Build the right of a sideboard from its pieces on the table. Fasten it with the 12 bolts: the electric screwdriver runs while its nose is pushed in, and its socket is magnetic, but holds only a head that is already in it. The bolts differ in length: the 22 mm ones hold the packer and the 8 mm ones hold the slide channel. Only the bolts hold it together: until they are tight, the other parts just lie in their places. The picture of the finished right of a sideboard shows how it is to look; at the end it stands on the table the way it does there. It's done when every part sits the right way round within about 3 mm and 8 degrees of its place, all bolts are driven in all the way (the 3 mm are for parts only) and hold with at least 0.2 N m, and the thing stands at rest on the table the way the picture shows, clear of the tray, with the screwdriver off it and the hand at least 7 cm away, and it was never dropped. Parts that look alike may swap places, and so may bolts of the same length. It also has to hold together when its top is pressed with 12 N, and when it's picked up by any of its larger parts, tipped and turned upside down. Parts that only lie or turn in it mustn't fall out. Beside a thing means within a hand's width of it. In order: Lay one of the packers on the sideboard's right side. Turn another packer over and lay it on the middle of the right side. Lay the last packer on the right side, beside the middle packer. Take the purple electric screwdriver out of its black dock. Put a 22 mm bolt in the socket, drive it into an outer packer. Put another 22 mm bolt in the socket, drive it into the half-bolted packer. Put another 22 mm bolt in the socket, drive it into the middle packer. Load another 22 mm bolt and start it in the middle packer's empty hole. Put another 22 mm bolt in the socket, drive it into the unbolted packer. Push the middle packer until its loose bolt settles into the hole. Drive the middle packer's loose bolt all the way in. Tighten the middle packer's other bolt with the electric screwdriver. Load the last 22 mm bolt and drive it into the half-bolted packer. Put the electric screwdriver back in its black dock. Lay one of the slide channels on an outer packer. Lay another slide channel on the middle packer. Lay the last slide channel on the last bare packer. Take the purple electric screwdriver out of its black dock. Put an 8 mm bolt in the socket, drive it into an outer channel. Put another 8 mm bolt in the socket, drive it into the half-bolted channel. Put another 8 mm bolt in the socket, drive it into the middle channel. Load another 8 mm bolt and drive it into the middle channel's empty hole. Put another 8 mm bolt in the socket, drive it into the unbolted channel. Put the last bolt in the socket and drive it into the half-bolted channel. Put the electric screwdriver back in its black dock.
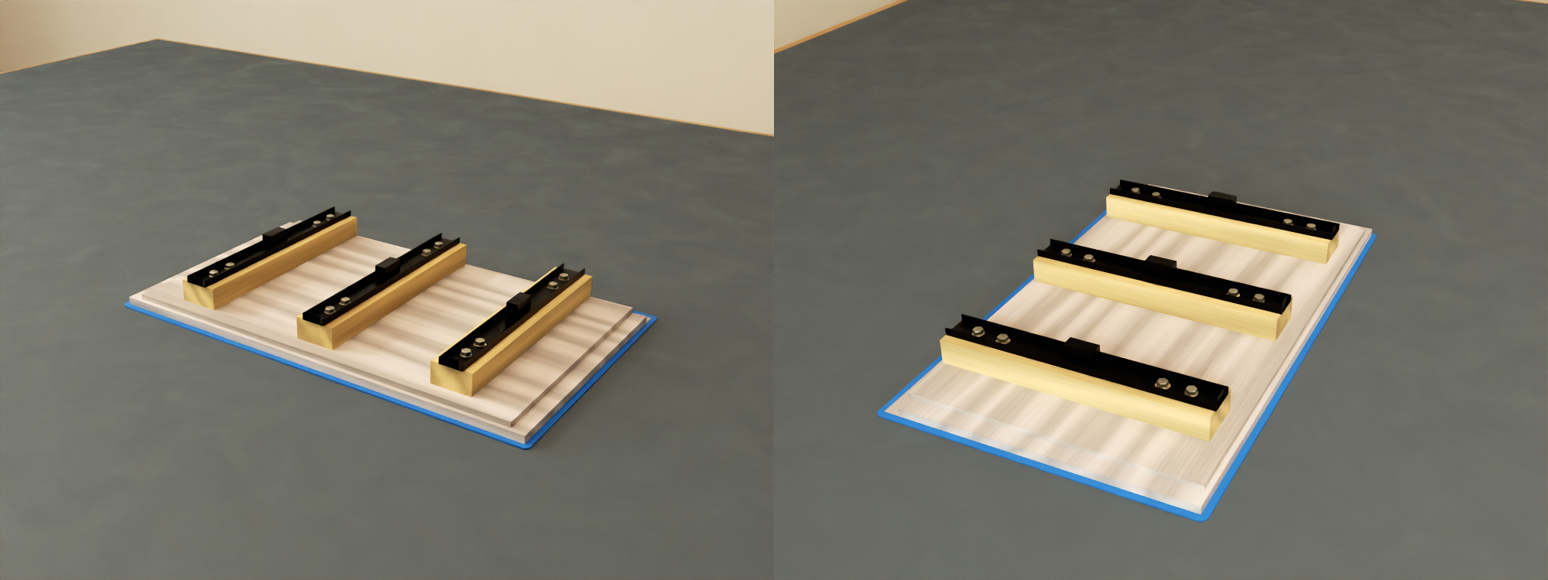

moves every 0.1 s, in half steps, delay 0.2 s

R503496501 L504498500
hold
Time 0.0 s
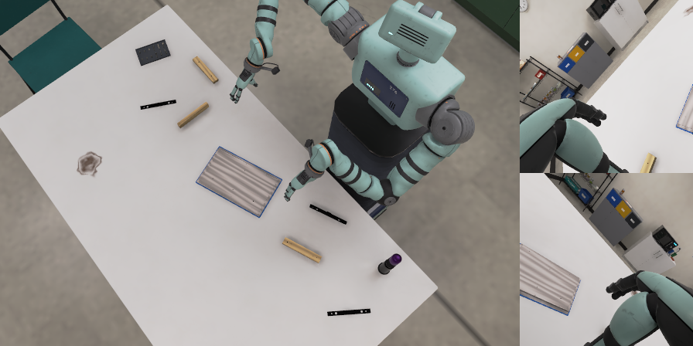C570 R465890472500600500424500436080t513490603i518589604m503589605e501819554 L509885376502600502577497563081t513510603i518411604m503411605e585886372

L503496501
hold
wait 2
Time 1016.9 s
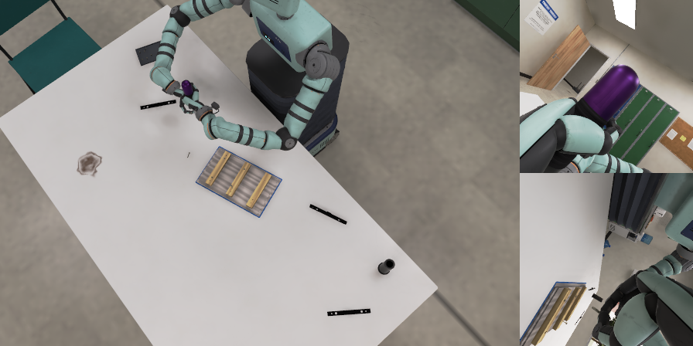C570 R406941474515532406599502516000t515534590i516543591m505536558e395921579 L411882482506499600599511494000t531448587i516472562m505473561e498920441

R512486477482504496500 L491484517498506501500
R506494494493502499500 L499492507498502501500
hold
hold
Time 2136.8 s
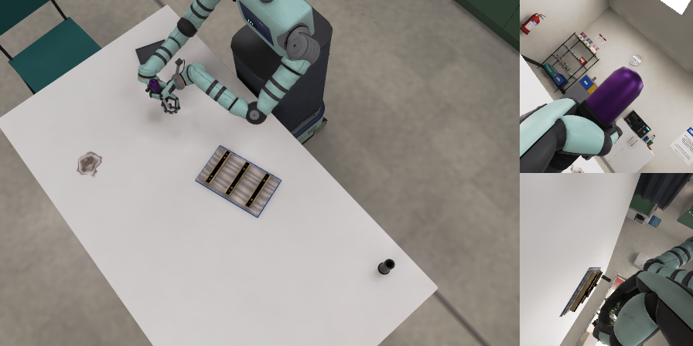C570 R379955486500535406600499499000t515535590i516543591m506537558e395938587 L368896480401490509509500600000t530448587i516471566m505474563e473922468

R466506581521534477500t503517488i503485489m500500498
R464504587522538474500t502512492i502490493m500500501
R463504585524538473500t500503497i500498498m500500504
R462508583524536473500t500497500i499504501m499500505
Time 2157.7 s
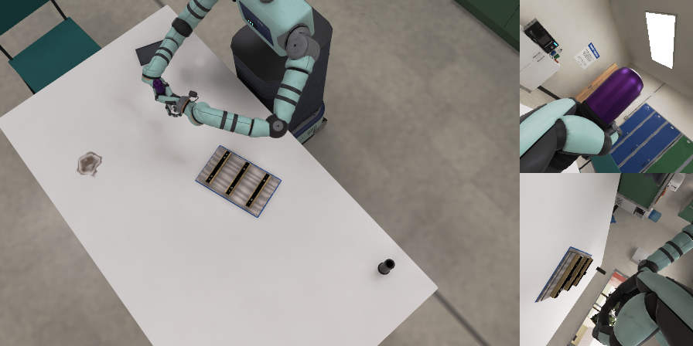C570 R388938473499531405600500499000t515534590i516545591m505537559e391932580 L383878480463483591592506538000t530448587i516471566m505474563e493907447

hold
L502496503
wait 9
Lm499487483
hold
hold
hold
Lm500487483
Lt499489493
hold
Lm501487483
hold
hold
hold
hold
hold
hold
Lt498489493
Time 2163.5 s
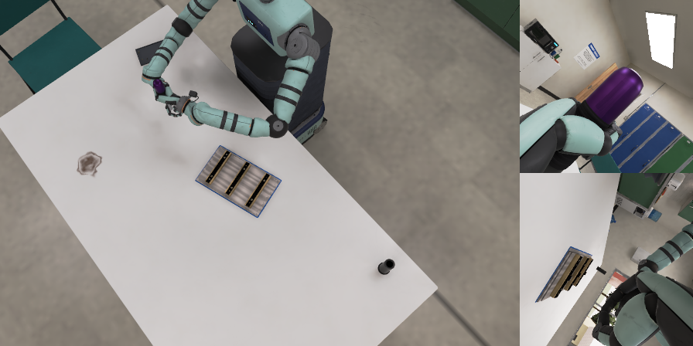C570 R388939473499531405600500499000t515534590i516545591m505537559e391932581 L383879480463483591592506538000t530448587i516471566m504474563e493907447

hold
hold
hold
hold
Lm501486483
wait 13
Lm500486484
hold
hold
hold
Lm499487483
Li501492476
hold
hold
hold
Lm500487483
hold
hold
Lm501487483
hold
hold
hold
hold
hold
hold
hold
hold
hold
Lm500487483
hold
hold
hold
hold
Lt498489493
hold
hold
hold
hold
hold
hold
hold
Lm499487483
hold
hold
L502498503m500487483
L503522505498502501500
L505548504500504500500e495558528
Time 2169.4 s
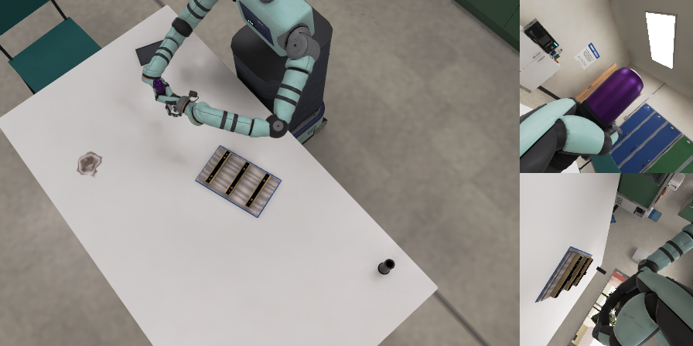C570 R388939473499531405600500499000t515534590i516545591m505537559e391932581 L383879480463483591592506538000t530448587i516471566m504474563e493907447

L503554505500504500500
L501548506500504500500e492556534
L503534505
L503522505
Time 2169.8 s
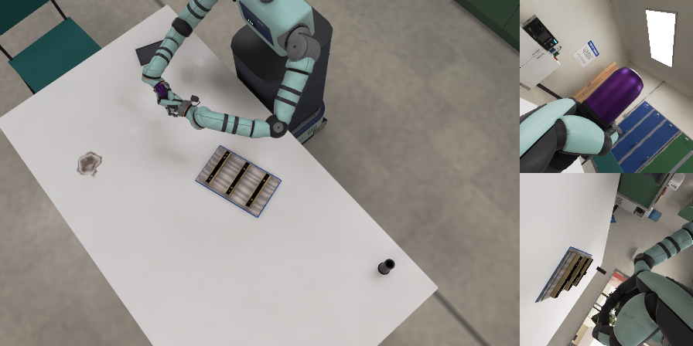C570 R388939473499531405600500499000t515534590i516545591m505537559e391932580 L383889481465483592593506536000t530448587i516471566m504474563e493920453

L503508505m501487483
hold
hold
hold
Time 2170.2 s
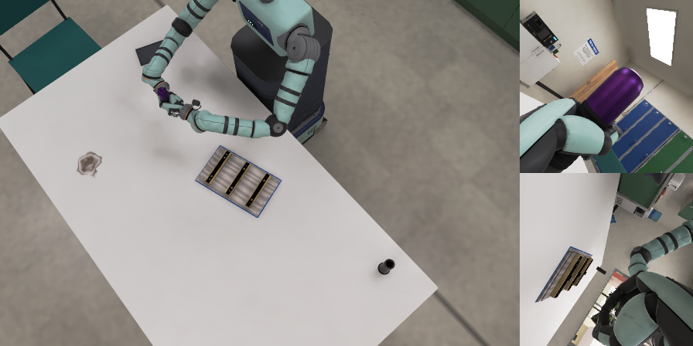C570 R388938473499531405600500499000t515534590i516545591m505537559e391932581 L383894481466482592593506535000t530448587i516471566m505474563e493923455

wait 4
L503496501
hold
hold
Lm500487483
hold
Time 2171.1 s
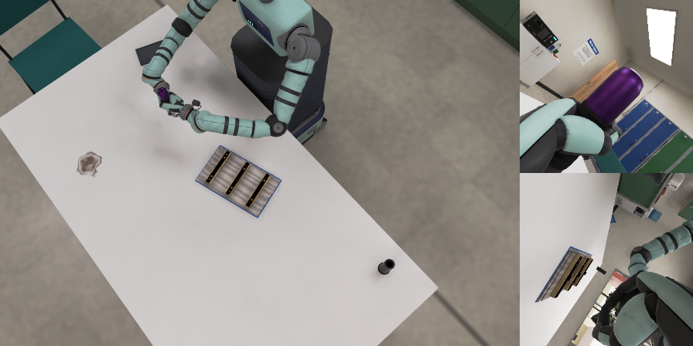C570 R388939473499531405600500499000t515534590i516545591m505537559e391932581 L384894481466482592593506535000t530448587i516471566m505474563e493923455

hold
Li500492476
hold
hold
hold
hold
Li501492476
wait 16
Lm499487482
hold
hold
hold
Lm500487483
hold
Lm501487483
hold
hold
hold
hold
Rt500501500
hold
hold
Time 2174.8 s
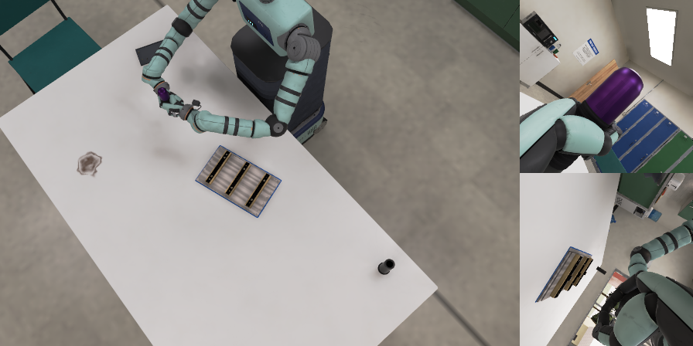C570 R388939473499531405600500499000t515534590i516545591m505537559e391932581 L384894481466482592593506535000t530448587i516471566m505474563e493923455

L501498502
hold
Li501492476
L504496502
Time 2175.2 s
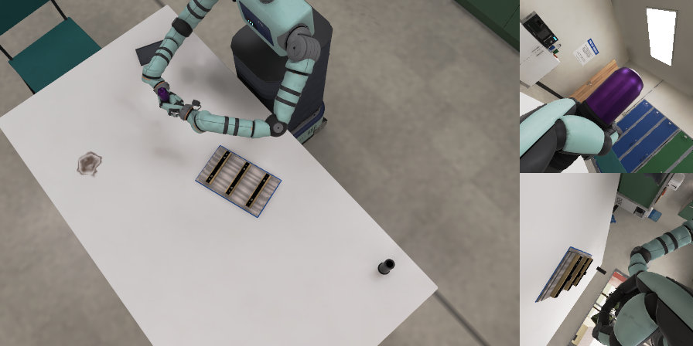C570 R388939473499531405600500499000t515534590i516545591m505537559e391932581 L383894481466482592593506535000t530448587i516471566m505474563e493923455

hold
hold
hold
L501496502
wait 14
Lm500486484
hold
hold
hold
hold
hold
hold
hold
Lm500487483
hold
hold
L502496503
L501498506
L502502508
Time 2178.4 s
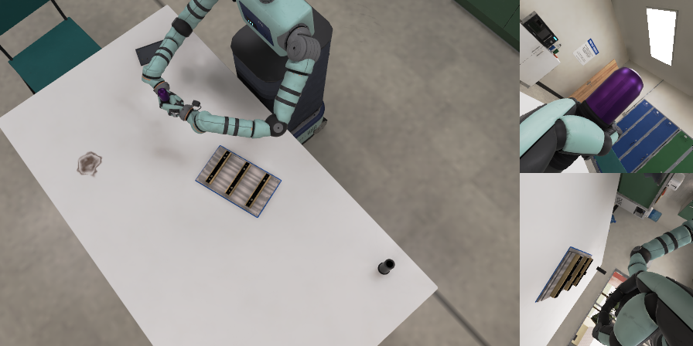C570 R388939473499531405600500499000t515534590i516545591m505537559e391932581 L383895481466482592593506535000t530448587i516471566m505474563e493923455

L503502505
hold
L503498501
hold
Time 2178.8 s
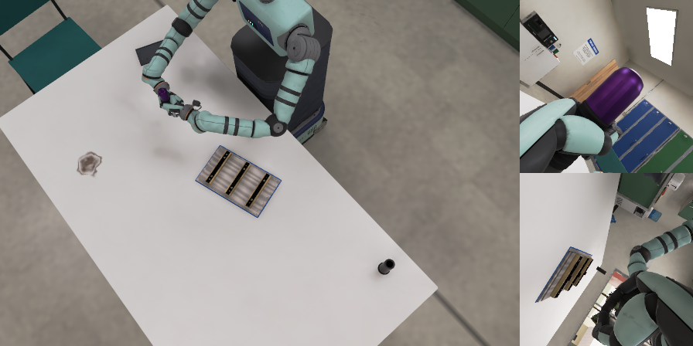C570 R388939473499531405600500499000t515534590i516545591m505537559e391932581 L383896481466482592593506535000t530448587i516471566m505474563e493924456

hold
hold
hold
hold
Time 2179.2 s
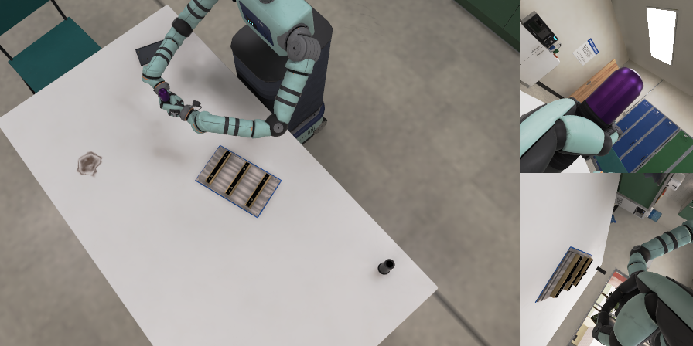C570 R388939473499531405600500499000t515533591i516545591m505537559e391932581 L384896481466482592593506535000t530448587i516471566m505474563e493924456

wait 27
Lm501487482
hold
hold
hold
Lm500487483
hold
Li500492476
hold
hold
hold
hold
Li501492476
hold
Lm500487483
hold
hold
hold
hold
L502494503
L502490503
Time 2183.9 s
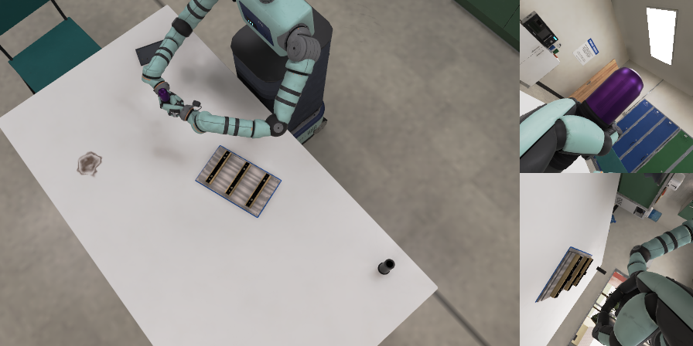C570 R388939473499531405600500499000t515533591i516545591m505537559e391932581 L384896481466482592593506535000t530448587i516471566m505474563e493924456

L503486501
R502496503i500499500 L503484501
L503482501
L501482502
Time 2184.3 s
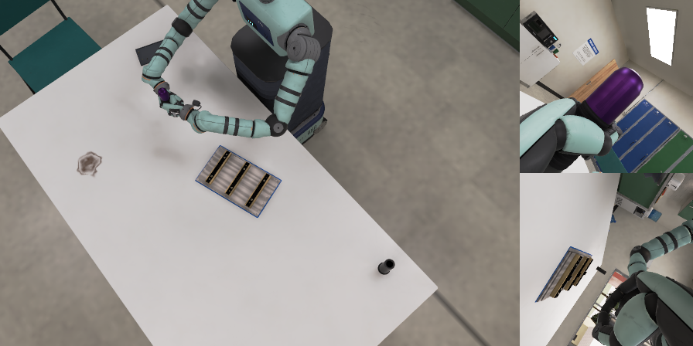C570 R388938473499531405600500499000t515533591i516545591m505537559e391932581 L384895481466482592593506535000t530448587i516471566m505474563e493923455

L501486502
Ri500498499
hold
hold
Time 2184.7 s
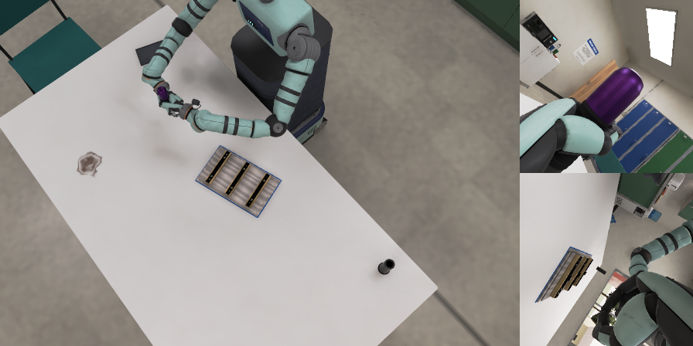C570 R388938473499531405600500499000t515533591i516545592m505537559e391932581 L383892481466482592593506535000t530448587i516471566m505474563e493921455

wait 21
Li501492476
hold
hold
Lm500486484
hold
hold
hold
hold
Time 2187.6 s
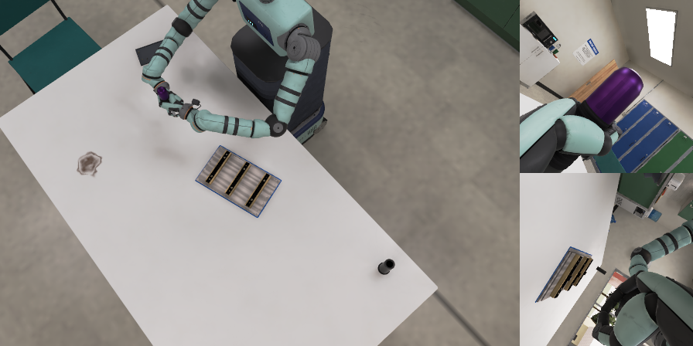C570 R388938473499531405600500499000t515533591i516545592m505537559e391932581 L383892481466482592593506535000t530448587i516471566m505474563e493922455

hold
hold
hold
hold
Lm500487483
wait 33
Lm500487482
hold
hold
hold
hold
hold
hold
Lm500487483
hold
hold
hold
hold
hold
hold
hold
hold
hold
hold
hold
hold
hold
Lm501487483
hold
hold
Li500492476
hold
hold
hold
hold
L505496488507502501500
L507496471518502504500i501492476m500486483
R503498501 L507494464523502503500e488534532
L507494464524502502500
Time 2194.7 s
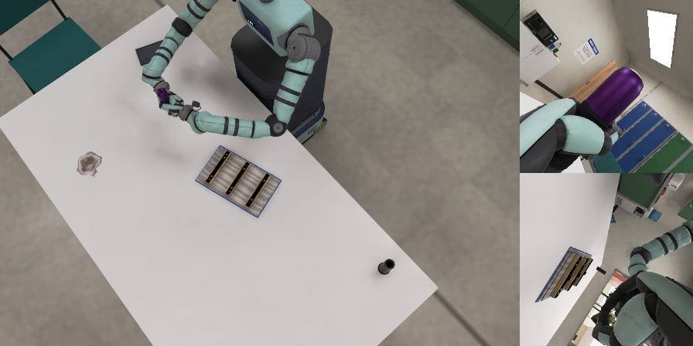C570 R388938473499531405600500499000t515533591i516545592m505537559e391932581 L384892477467475591594505535000t530448587i516471566m505474563e493924456

L505500476517502502500e488522527
L503504494507500501500
L501502502503500501500
hold
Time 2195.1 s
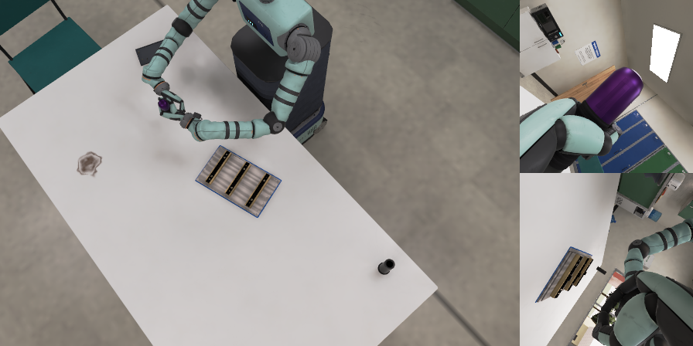C570 R388939473499531405600500499000t515533591i516545592m505537559e391932581 L385893471469463587594501534000t530448587i516471566m505474563e491929462

R501494502 L502496503
hold
Lm499486484
hold
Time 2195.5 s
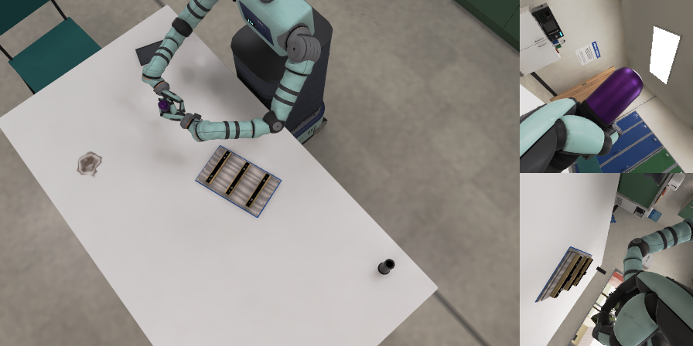C570 R388938473499531405600500499000t515533591i516545592m505537559e391932580 L385893471469462587594501534000t530448587i516471566m504474563e491930463

hold
hold
hold
hold
Lm501487483
hold
hold
hold
hold
hold
hold
hold
hold
hold
hold
Lm500487483
hold
hold
hold
hold
hold
hold
hold
hold
hold
hold
Lt499489493
hold
hold
hold
hold
hold
hold
Lt498489493
hold
hold
hold
hold
hold
hold
hold
Lm499487483
hold
hold
hold
Lm500487483
hold
Lt498489493
Lm501487483
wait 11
Li501492476
hold
hold
hold
Lm500487483
hold
hold
hold
Lt497489493
hold
hold
hold
hold
Lt498489493
hold
hold
Lm499487482
hold
hold
Lm500487483
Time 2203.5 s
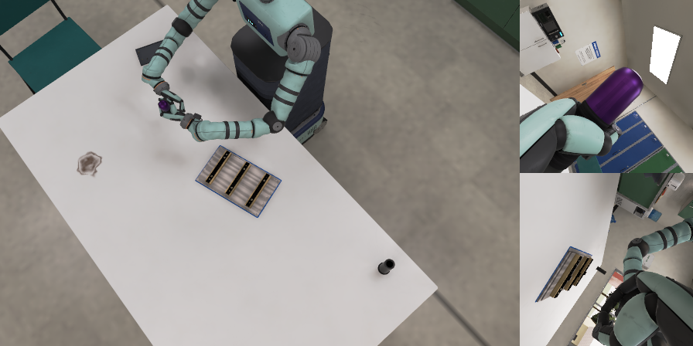C570 R388938473499531405600500499000t515533591i516545592m505537559e391932580 L385893471469462587594501534000t530448587i516471566m504474563e491930463

Lt499489493
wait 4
L502500503m501487483
L504504502
L504502502
hold
hold
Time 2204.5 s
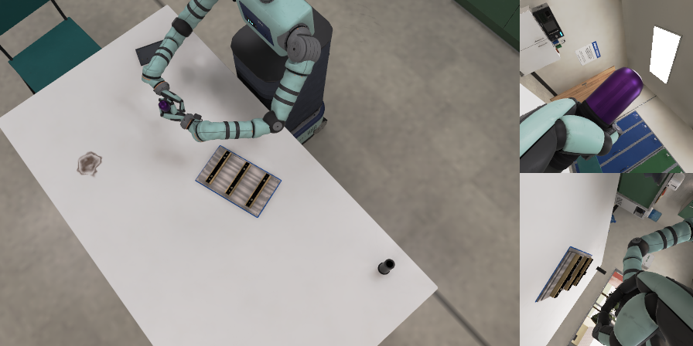C570 R388938473499531405600500499000t515533591i516545592m505537559e391932580 L385894471469462587594501534000t530448587i516471566m505474563e491931463

hold
hold
hold
hold
hold
hold
Lt498489493
hold
hold
Lm500486483
hold
hold
Li500492476
hold
hold
hold
hold
hold
Li501492476
Lm499486484
hold
hold
hold
Lt498489493
Lm501487483
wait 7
L502496503
L501500506
L501502506
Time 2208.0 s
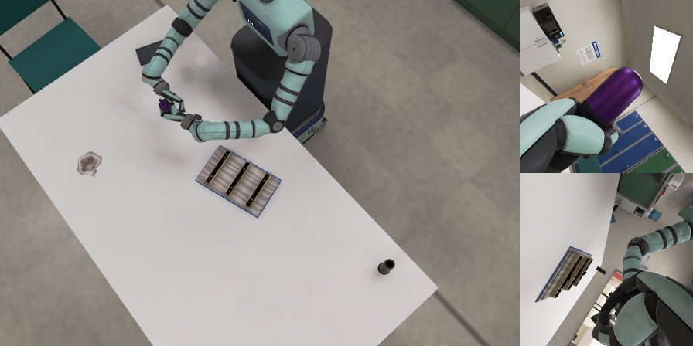C570 R388938473499531405600500499000t515533591i516545592m505537559e391932580 L385895471469462587594501534000t530448587i516471566m505474563e491931463

L501500506
L502498503
hold
hold
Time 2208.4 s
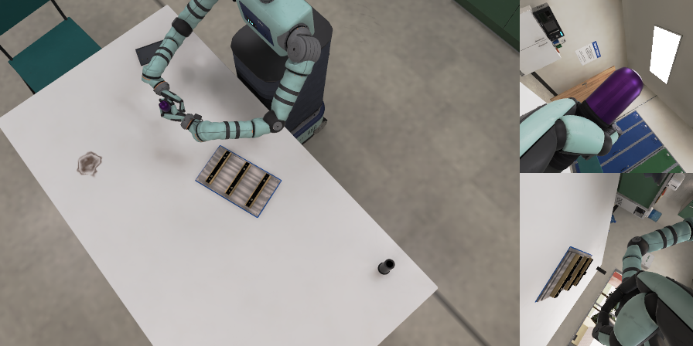C570 R388938473499531405600500499000t515533591i516545592m505537559e391932581 L385896472469462587594501534000t530448587i516471566m505474563e491931464

R504498502 L501498502
hold
R501496502
L504494502
hold
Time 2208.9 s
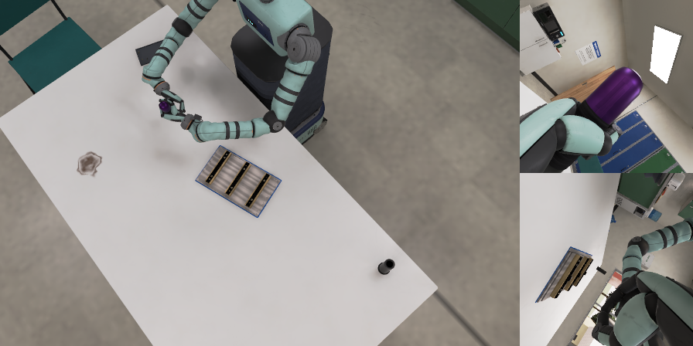C570 R389939473499531405600500499000t515533591i516545592m505537559e391932581 L385896472469462587594501534000t530448587i516471566m505474563e491931464

hold
hold
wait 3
Lm499487483
hold
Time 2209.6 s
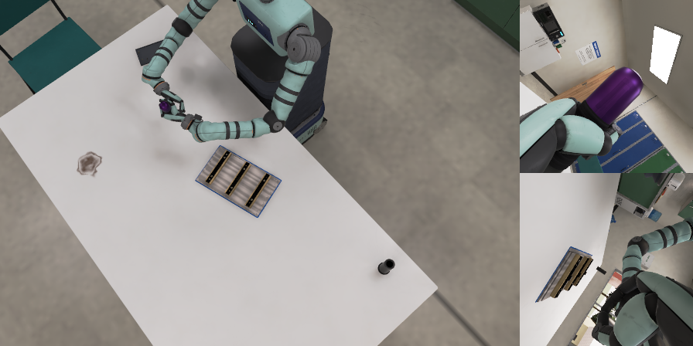C570 R388939473499531405600500499000t515533591i516545592m505537559e391932580 L385896472469462587594501534000t530448587i516471566m505474563e491931464

hold
hold
Lm500487483
hold
hold
hold
Lm501487483
hold
hold
hold
hold
hold
hold
hold
hold
Lm500487483
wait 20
Lm499487483
Ri500499499
Rt500501500i500499500
Rt500499500i500501500
Rt500498500i500502500
Rt500497500i500503500 Lm500487483
Rt500497500i500503500
Rt500497500i499504500m500500501 Lm501487483
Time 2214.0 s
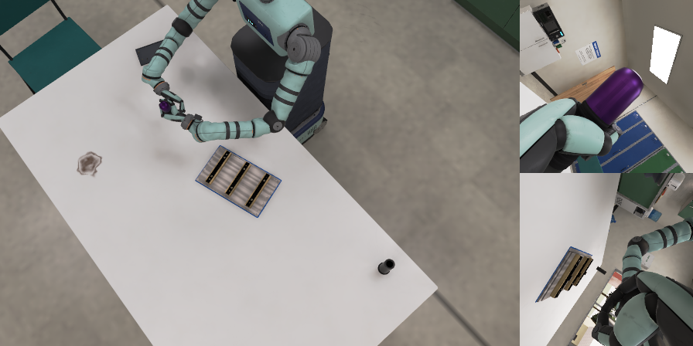C570 R388939473499531405600500499000t515531591i516547592m505537559e391932580 L385896472469462587594501534000t530448587i516471566m504474563e491931464

Rm500500502
hold
Rm500500502
L502494503
L502490503
Rm500500501 L501488502
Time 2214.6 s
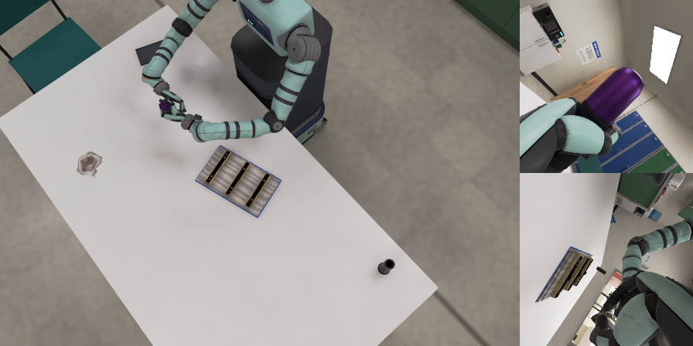C570 R388939473499531405600500499002t515529591i515550592m505537561e391932580 L385896472469462587594501534000t530448587i516471566m505474563e491931464

L502484499
L503480498
L503482498
L503484501
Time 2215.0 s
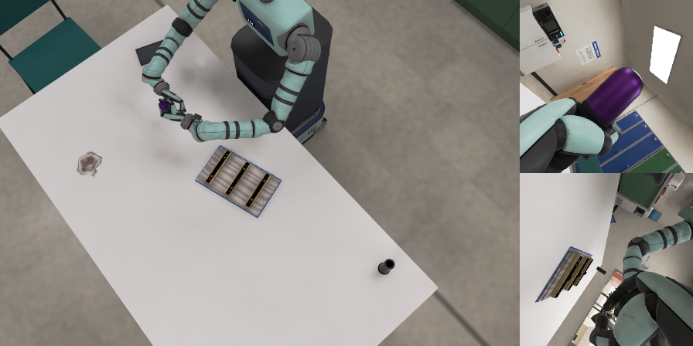C570 R388939473499531405600500499002t515528591i515550592m505536562e391932580 L385894471469462587594501534000t530448587i516471566m505474563e491930463

hold
hold
hold
hold
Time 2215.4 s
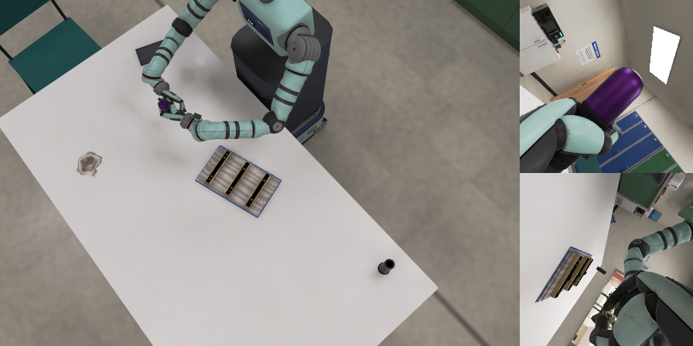C570 R388939473499531405600500499002t515528591i515550592m505536562e391932580 L385892471469462587594501534000t530448587i516471566m505474563e491929462

hold
Li501492476
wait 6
Lm500487482
hold
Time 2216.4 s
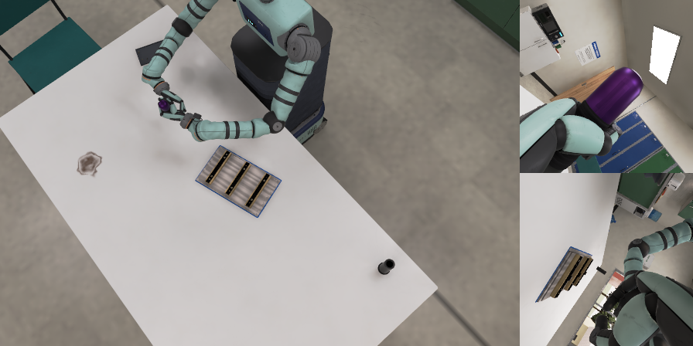C570 R388939473499531405600500499002t515528591i515550592m505536562e391932580 L385892471469462587594501534000t530448587i516471566m505474563e491929462

hold
hold
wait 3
Lm500487483
hold
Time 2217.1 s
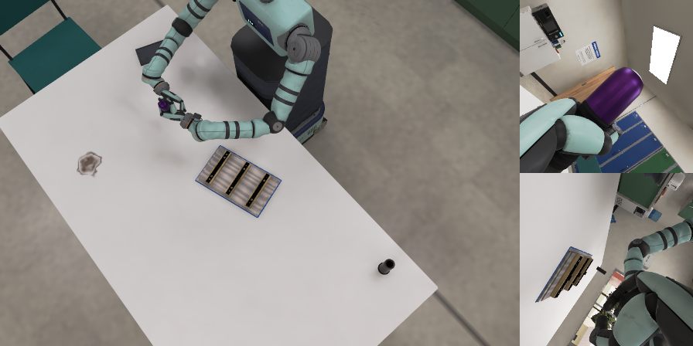C570 R388939473499531405600500499002t515528591i515550592m505536562e391932580 L385892471469462587594501534000t530448587i516471566m505474563e491929462

hold
hold
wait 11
Lt497489493
hold
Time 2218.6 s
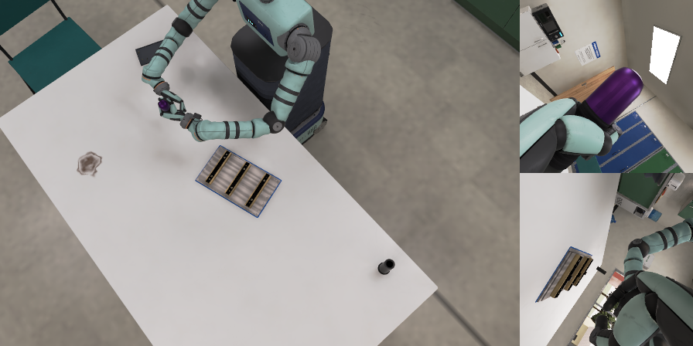C570 R388939473499531405600500499002t515528591i515550592m505536562e391932580 L385892471469462587594501534000t530448587i516471566m505474563e491929462

hold
hold
Lt498489493
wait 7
Lt499489493
Lm500486484
hold
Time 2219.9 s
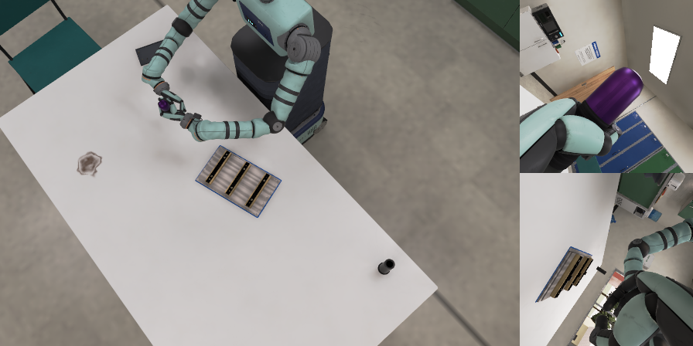C570 R388939473499531405600500499002t515528591i515550592m505536562e391932580 L385892471469462587594501534000t530448587i516471566m505474563e491929462

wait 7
Lm500487483
hold
hold
hold
hold
hold
hold
Lt498489493i500492476
hold
hold
hold
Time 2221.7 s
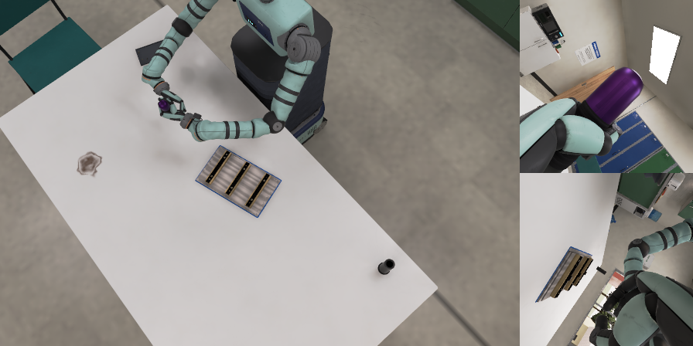C570 R388939473499531405600500499002t515528591i515550592m505536562e391932580 L385892471469462587594501534000t530448587i516471566m504474563e491929462

Li501492476
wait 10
Lm501487483
hold
hold
hold
Lm500487483
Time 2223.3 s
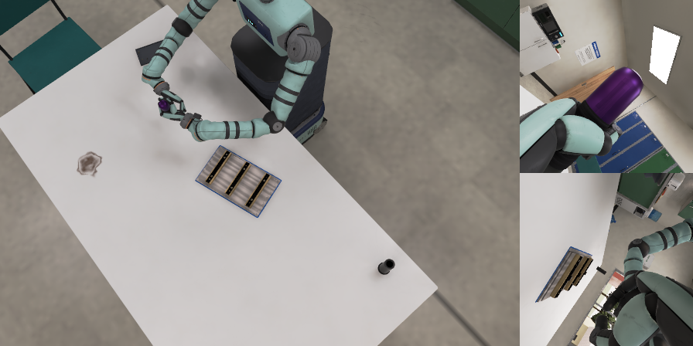C570 R388939473499531405600500499002t515528591i515550592m505536562e391932580 L385892471469462587594501534000t530448587i516471566m505474563e491929462

hold
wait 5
R502496503 L503494501
R502494515 L503486498
R502492529 L508478493499498498500
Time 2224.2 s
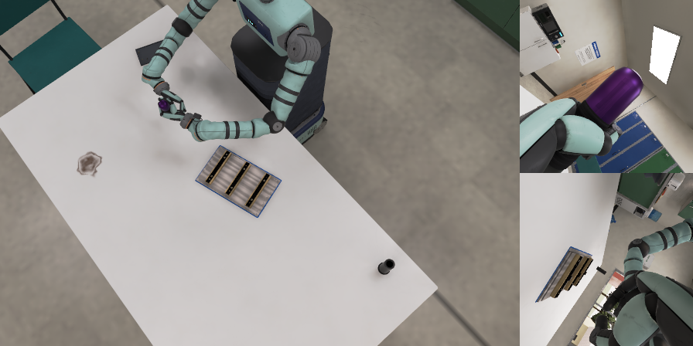C570 R388939473499531405600500499002t515528591i515550592m505536562e391932581 L385892471469462587594501534000t530448587i516471566m505474563e491929462

R499492547501504497500 L533488477496492498500
R493498561502512492500 L561502458494486497500
R485506566504526482500 L580512446494482497500
R476514567507540471500 L587516442494480497500
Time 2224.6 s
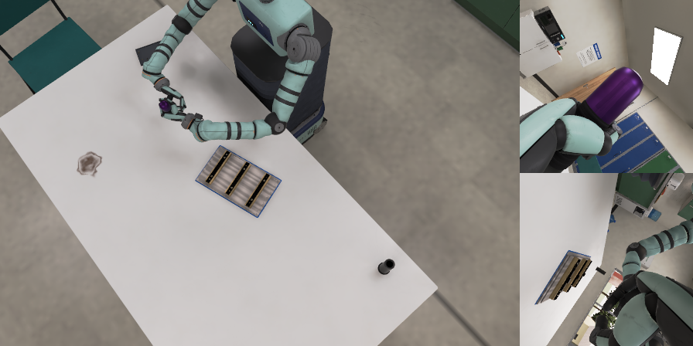C570 R388938480497531405600498496002t515528591i515550592m505536562e390935591 L390891466464464586592501538000t530448587i516471566m505474563e499929458

R469520568507546464500 L587520442492480498500m499487483
R467520567507548464500 L585522443492480498500
R465520568508548466500 L586522445494478497500
R468520569506548467500 L585524447491478496500
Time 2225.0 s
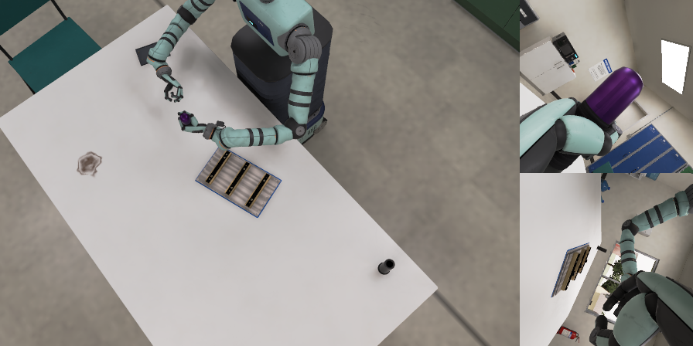C570 R381942495476540411591477465002t515529591i515550592m505536562e396942610 L408896453450469581585500553000t530448587i516471566m504474563e519932457

R469520568505548465500 L585524447491476496500
R468520566507548464500 L584526450491472496500
R466520565508548466500e542516543 L585534459488468495500m501487483e584504531
R464520566508548466500 L584540471487462493500i501492476
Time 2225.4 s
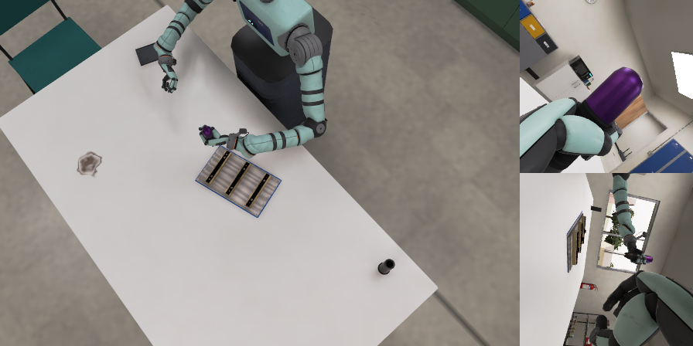C570 R374947509460552424567460437002t515529591i515551592m505536562e401943623 L424901442437475573575501566000t530448587i516471566m504474563e534934459

R463520565508548466500 L582548486486456492500
R463520565508550466500e568536494 L573554500486456492500
R462520567508550466500 L551554505488468495500
R461522568510550465500 L525550504494482497500
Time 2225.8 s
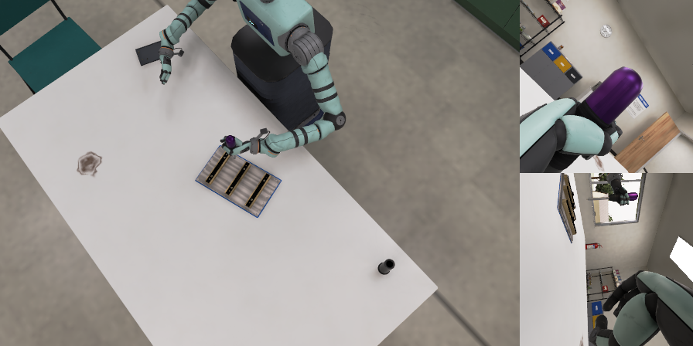C570 R365953526452570447522452415002t515529591i515551592m505536562e416949630 L444913434414486550550505587000t530448587i516471566m505474563e558935472

R460522567510550465500e546524472 L508538502
R460522567510550465500 L501526502499498498500
R461520566510550465500 L499512503
R463520565510550465500
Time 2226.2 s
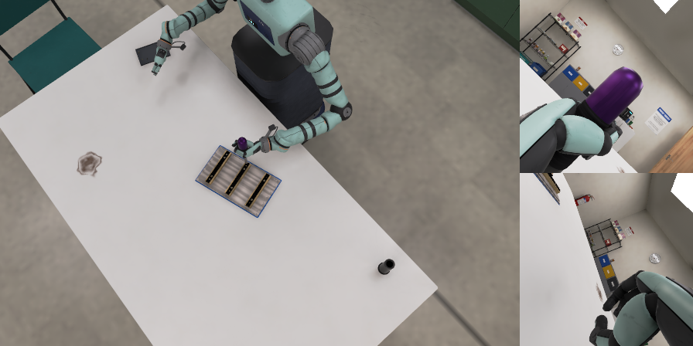C570 R356958541458585469476457413002t515529591i515551592m505536562e425954626 L449923434409489539539508592000t530448587i516471566m505474563e558942482

R460520564510548465500
R460520564510548465500e486504460
R459520565512548464500
R460520564511548466500 Lt497489493
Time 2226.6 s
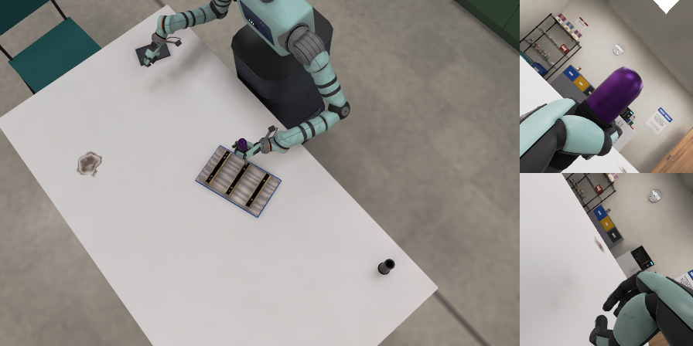C570 R348964556475596488436474427002t515529591i515551592m505536562e425955620 L449924434409489539538508592000t530448587i516471566m505474563e557942482

R468516553509540472500
R477512541506528478500
R488504523505514488500 Lm500487482
R497498506502504496500 Lt498489493
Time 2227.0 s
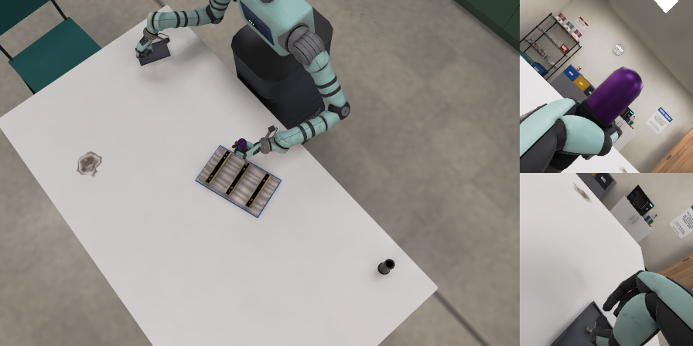C570 R340968569496600499413496452002t515529591i515551592m505536562e420955614 L449924434409489539539508592000t530448587i516471566m505474563e557942482

hold
hold
hold
hold
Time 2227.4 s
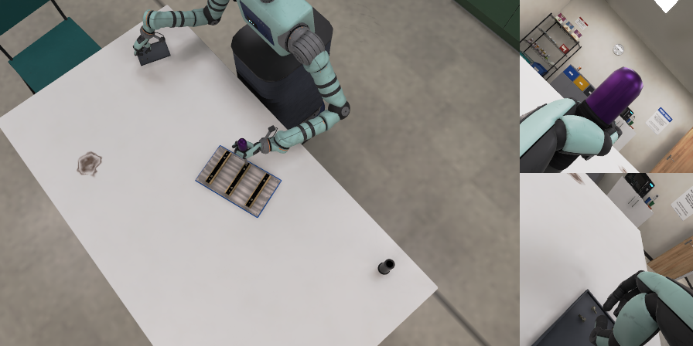C570 R339969571500600500411500455002t515529591i515551592m505536562e419954614 L449924434409489539539508592000t530448587i516471566m505474563e557942482

Lm500487483
hold
hold
Lt499489493
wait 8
